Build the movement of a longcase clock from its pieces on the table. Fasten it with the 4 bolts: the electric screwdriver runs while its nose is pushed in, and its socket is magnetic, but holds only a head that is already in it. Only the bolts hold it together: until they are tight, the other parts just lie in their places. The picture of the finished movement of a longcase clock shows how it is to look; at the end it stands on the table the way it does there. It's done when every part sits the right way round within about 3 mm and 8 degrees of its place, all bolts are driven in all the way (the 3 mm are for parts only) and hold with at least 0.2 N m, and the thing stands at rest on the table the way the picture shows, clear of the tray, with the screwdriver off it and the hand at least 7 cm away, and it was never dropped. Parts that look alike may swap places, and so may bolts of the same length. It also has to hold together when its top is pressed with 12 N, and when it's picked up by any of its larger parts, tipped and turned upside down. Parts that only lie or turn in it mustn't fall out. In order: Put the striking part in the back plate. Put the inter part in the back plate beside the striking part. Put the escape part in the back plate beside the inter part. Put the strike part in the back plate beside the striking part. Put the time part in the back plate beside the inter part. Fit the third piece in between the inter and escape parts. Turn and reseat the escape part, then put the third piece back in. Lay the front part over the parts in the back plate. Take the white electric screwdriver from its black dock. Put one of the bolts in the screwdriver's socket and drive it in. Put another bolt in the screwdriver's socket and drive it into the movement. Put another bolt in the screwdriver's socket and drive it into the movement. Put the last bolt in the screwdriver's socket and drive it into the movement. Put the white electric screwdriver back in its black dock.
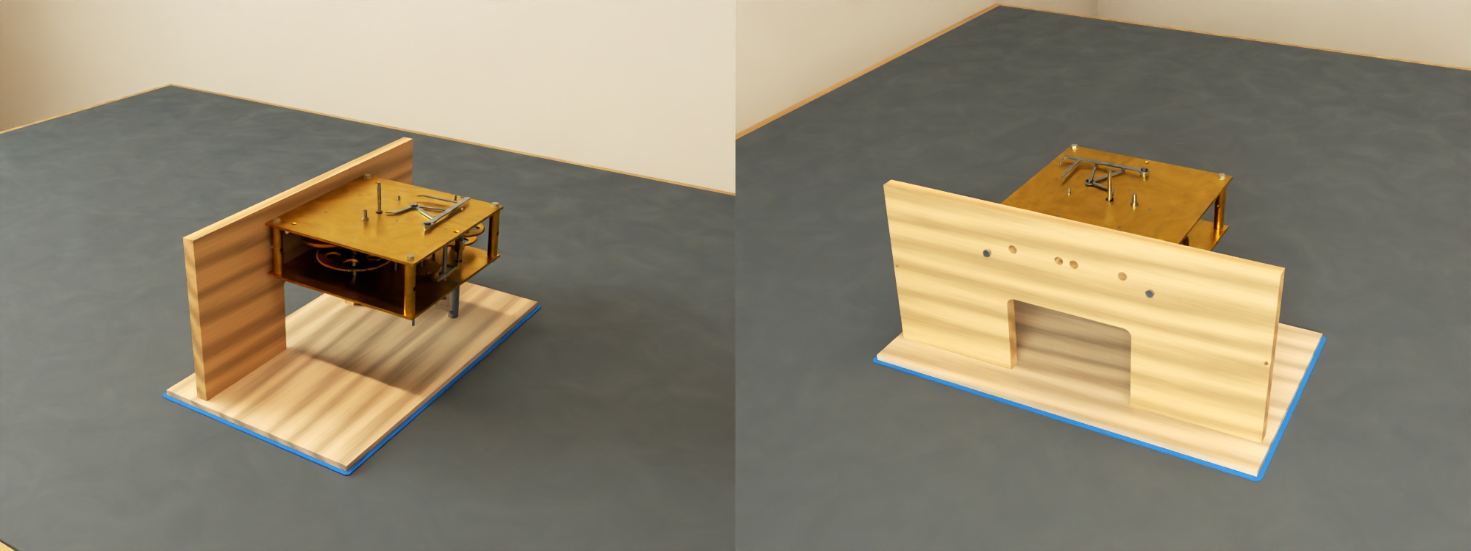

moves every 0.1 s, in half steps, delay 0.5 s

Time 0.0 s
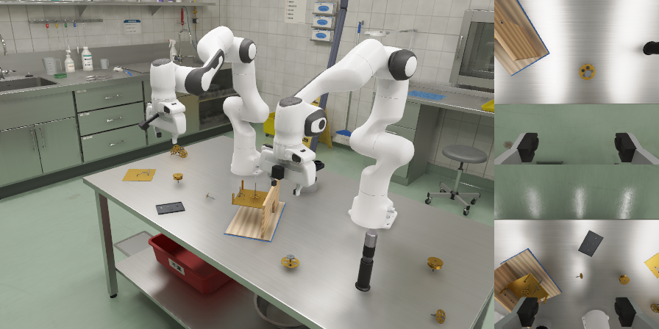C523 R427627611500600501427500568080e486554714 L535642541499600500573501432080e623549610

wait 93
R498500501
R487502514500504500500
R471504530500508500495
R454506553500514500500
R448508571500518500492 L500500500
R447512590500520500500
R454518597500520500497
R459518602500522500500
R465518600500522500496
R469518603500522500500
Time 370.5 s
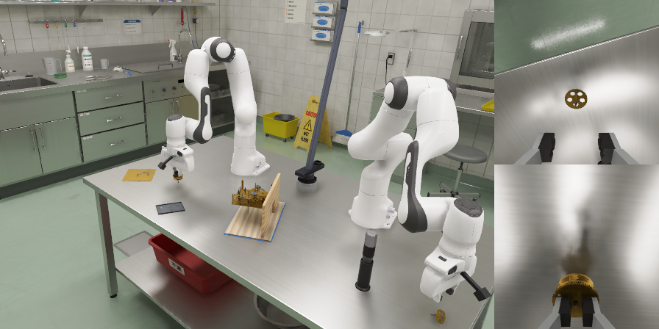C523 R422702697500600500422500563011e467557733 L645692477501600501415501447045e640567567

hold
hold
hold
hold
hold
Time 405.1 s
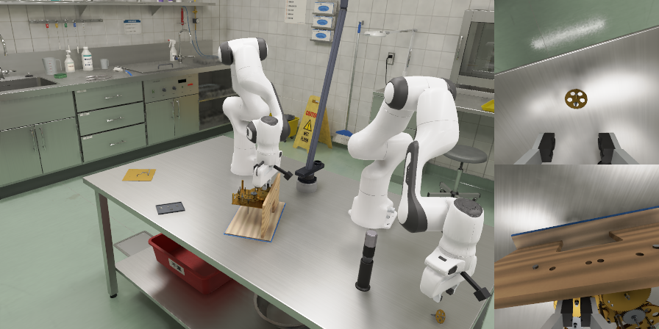C523 R525680622500600500456500410008e498555708 L645692477501600501415501447045e640567567

R500484500500500500540
R500496500500500500540
R500500500500500500537
hold
hold
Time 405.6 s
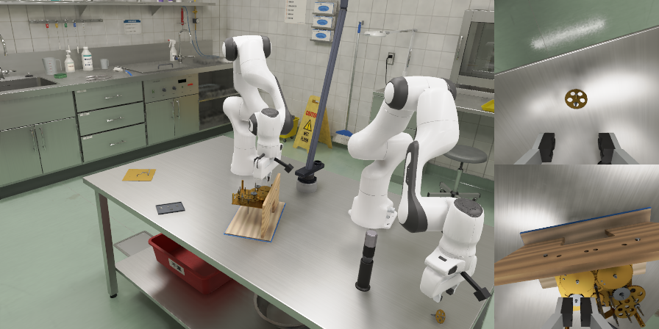C523 R525672622500600500456500410008e502552715 L645692477501600501415501447045e640567567

hold
hold
hold
hold
hold
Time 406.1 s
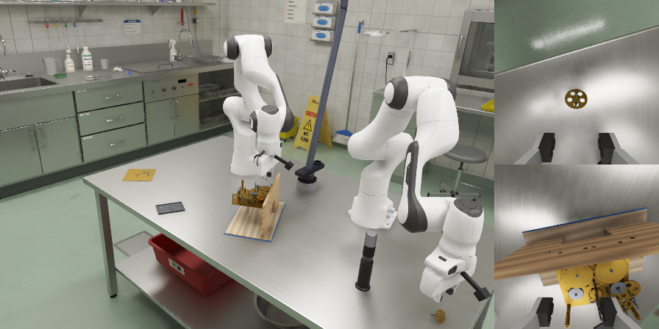C523 R525670622500600500456500410050e503552716 L645692477501600501415501447045e640567567

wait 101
R493494504500504500500 L500500500502494499500
R480484509500512500503 L500500500504488500497
R461472517501522502500 L502502499505480502507
R444460527501532502496 L503502498508470502504
R430452535499542503500 L502502496513458502500
R420452538500546504491 L502504495515450503490
R414458544502548503500 L503508494517444502497
R412466547502548503500 L503508494517442502500
R412472552502548503500 L503506494518442499500
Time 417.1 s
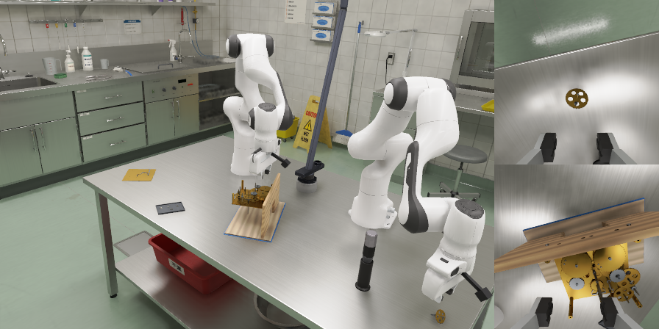C523 R521667624499600500449500414052e506551721 L645692477500600504420502440042e639567566

R410476553502548503497 L506508494520442498492
R408478552500548504507 L503508494520442495500
R408484552500548504500 L502506495522444494489
R405490551500548504500 L502506495524444493500
R402494551502548503496 L504508495525444491496
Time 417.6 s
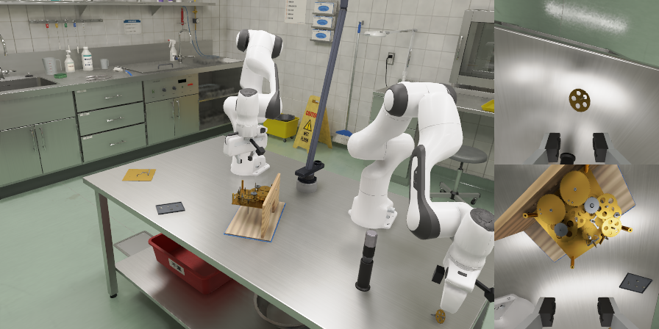C523 R500655635497600501419498442044e517550739 L646694475494598516456512411035e639571562

R403496552500548504500 L503510494524444489500
R404496554500548504494 L503508494525446488497
R407498555500548504500 L504508495527446487500
R409502554500548504500 L502510495526446485500
R410506553498548505500 L502510495528448484500
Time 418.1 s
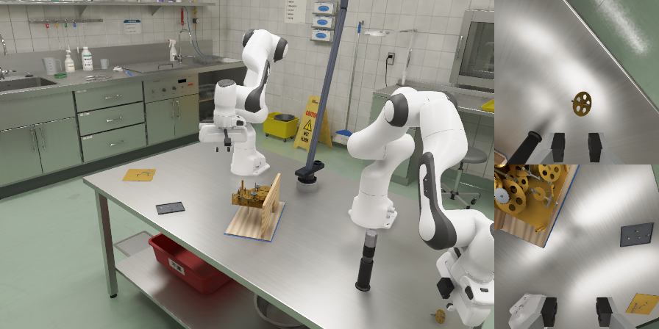C523 R476650648495600502402496483041e524551747 L647695474486594530508531405024e638577556

R411510555498546505497 L502510495530448483500
R409512554498546505500 L504510495530450481500
R406514553498548505500 L502510495529452479503
R406520553498548505500 L502510496531452478500
R406524553498548505500 L502510496533452477497
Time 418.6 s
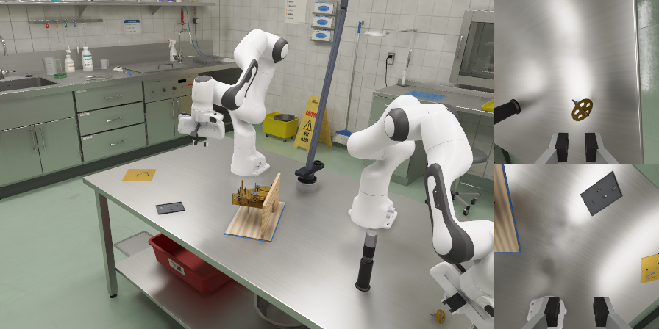C523 R452650662494600504404493527035e525551745 L648698473478588542557547432017e637586550

R409526554497548506500 L503510498535454476500
R413528554497548506503 L502512496534456474500
R415532553498546508500 L503512498534458474500
R412538552497546506500 L502510499534458474500
R412544552497548506496 L502508499532464475500
